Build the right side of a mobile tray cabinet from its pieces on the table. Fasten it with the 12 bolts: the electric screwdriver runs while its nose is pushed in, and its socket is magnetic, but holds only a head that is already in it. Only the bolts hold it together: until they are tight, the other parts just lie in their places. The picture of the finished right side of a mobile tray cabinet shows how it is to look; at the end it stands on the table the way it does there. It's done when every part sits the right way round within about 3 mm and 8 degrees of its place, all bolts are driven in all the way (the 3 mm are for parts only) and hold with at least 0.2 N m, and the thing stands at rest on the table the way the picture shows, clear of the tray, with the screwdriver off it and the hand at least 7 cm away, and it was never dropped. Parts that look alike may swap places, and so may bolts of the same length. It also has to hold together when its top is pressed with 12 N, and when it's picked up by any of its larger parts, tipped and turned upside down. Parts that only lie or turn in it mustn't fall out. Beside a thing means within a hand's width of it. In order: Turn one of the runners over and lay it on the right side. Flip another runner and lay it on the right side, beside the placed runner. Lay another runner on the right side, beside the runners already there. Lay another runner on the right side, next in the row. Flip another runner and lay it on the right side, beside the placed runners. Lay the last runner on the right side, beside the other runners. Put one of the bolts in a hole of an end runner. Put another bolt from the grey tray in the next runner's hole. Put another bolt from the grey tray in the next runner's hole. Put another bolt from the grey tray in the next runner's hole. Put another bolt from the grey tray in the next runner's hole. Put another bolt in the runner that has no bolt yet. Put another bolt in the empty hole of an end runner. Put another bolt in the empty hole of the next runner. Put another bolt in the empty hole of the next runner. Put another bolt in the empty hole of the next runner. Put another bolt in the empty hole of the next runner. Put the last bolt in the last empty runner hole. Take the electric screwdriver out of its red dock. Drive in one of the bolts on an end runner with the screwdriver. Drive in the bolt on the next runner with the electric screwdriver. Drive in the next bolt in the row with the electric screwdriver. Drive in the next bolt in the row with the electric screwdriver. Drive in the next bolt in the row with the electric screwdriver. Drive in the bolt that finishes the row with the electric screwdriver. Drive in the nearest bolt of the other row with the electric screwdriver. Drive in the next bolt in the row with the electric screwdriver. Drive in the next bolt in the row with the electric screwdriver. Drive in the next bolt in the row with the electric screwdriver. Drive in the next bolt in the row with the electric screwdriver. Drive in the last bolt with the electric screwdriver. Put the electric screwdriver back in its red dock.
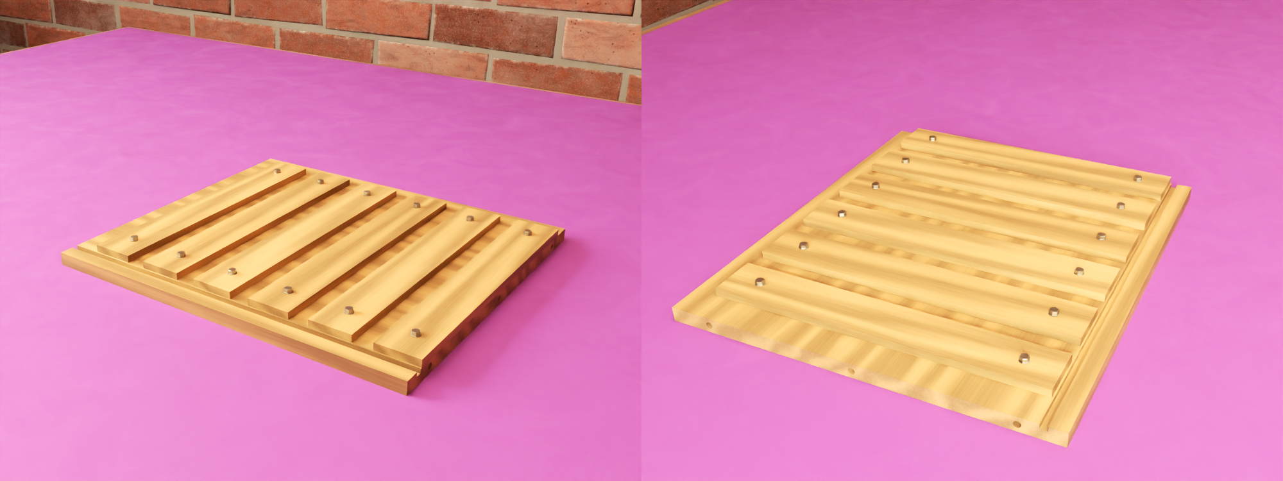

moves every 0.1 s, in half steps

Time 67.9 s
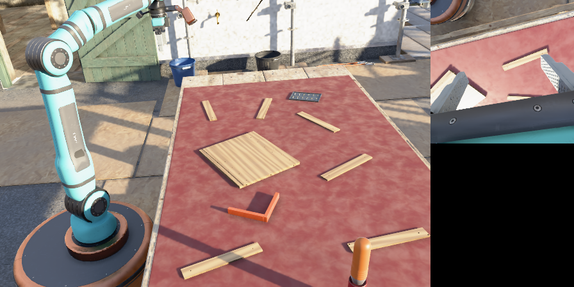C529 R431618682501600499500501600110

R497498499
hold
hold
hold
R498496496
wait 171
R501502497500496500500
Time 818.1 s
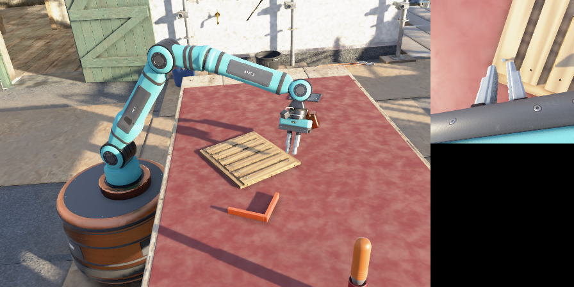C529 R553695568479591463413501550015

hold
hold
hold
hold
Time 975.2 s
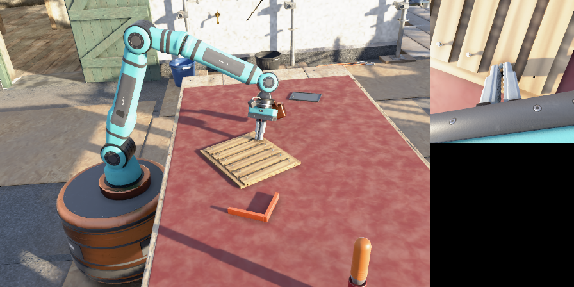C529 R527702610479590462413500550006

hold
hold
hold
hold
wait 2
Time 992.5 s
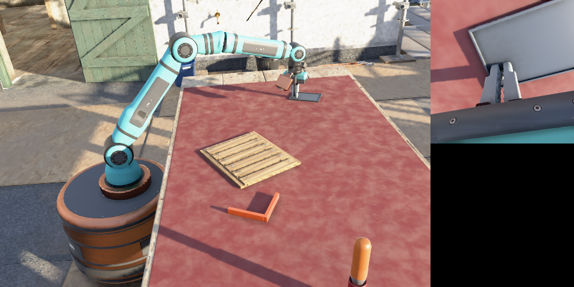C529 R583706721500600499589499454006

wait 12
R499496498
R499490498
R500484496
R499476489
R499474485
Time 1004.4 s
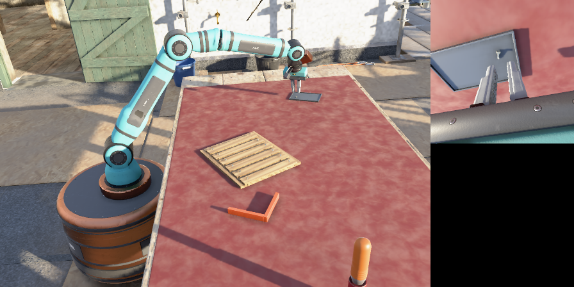C529 R586699722509598519409501541017

R499498489524530486500
R499498489527534482500
R499498489531530481500
R497498490533524477500
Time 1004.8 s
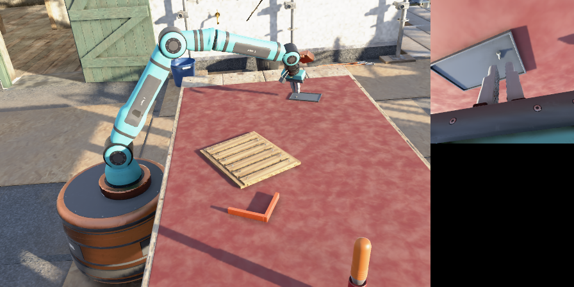C529 R586700721522593530417501556012

R496500493536516473500
R497500495537510471500
R497502495538504468500
R496504493538502468500
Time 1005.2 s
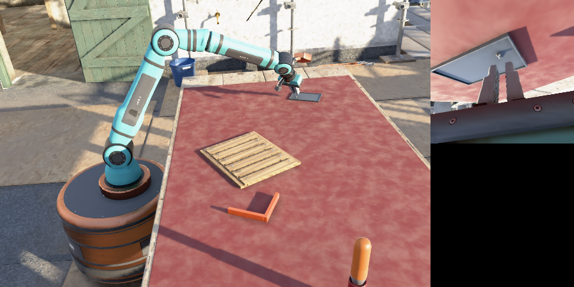C529 R585700720535583544421501562012

R496506493536502469500
R497506495531502473500
R500508496524502481500
R501512497514500488500
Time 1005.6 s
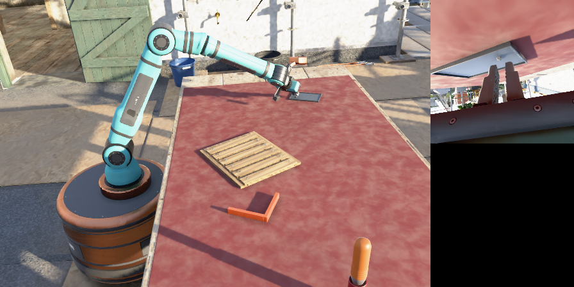C529 R585702719548565559422501563012

R499512498
R499508498
R497506499
R498504501
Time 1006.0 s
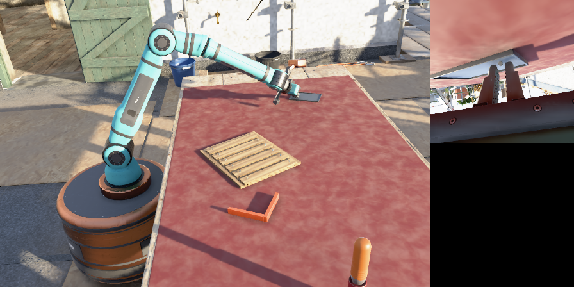C529 R585704719549563561422501562012

hold
hold
hold
R497496499500500500488
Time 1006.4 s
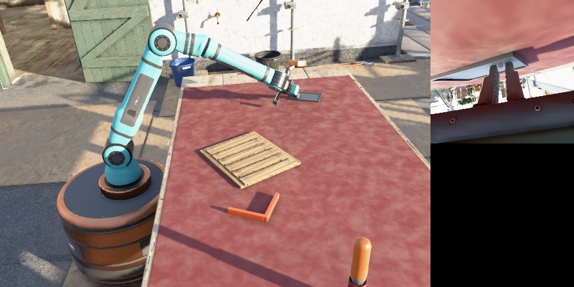C529 R585704719549563561422501562012

hold
hold
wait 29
R497492495
R495482489498500501500
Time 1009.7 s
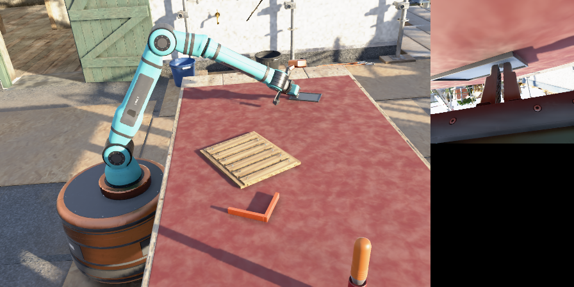C529 R585704719549563561422501562006

R481468471496502504500
R465452448490502507500
R448446421486502512500
R434448401481504516500
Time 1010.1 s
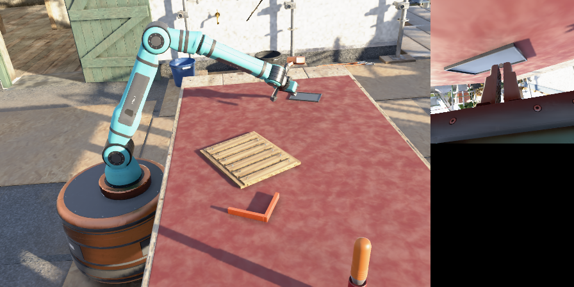C529 R580697711547567557422501563006

R424460386478504520500
R416468374475504521500
R411478370473504522500
R406486368473504522500
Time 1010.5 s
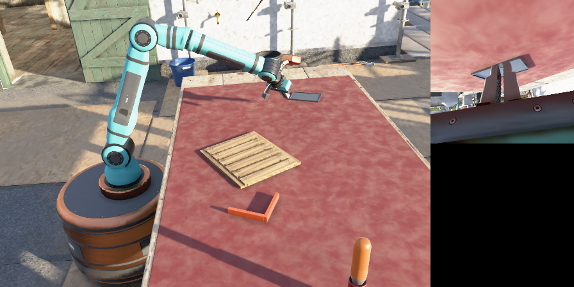C529 R569693695541577548423501564006

R407492370473504522500
R410496368474504524500
R413498369474504524500
R414500371474504524500
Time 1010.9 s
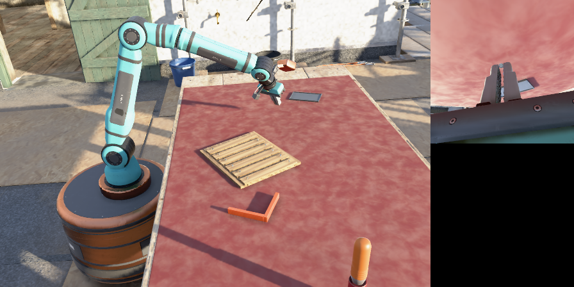C529 R554692672532588535425501566006

R414502371474504524500
R412504372474506524500
R413504369474506524500
R410506366474504524500
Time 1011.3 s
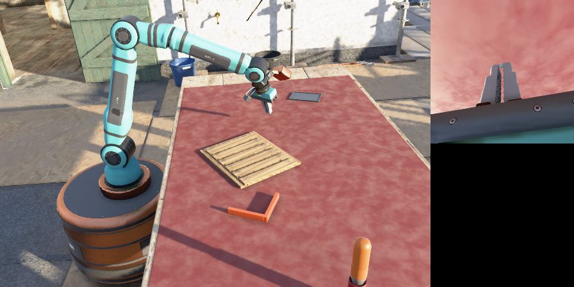C529 R543693654523595524427501568006

R414508366474504524500
R419510366474504524500
R426514376476504523500
R432522389479504521500
